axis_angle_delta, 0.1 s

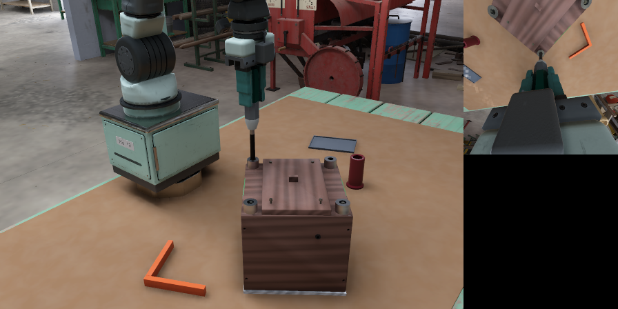R 363 -51 347, 0 1 -100, -2 -100 -1, 29. Camera 890 -694 634, -61 66 -45, 75 66 -4

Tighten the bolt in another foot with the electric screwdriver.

position: 0.0 0.0 -0.3; rotation: -0.97 -0.22 0.08 0.1; gripper: 0.0
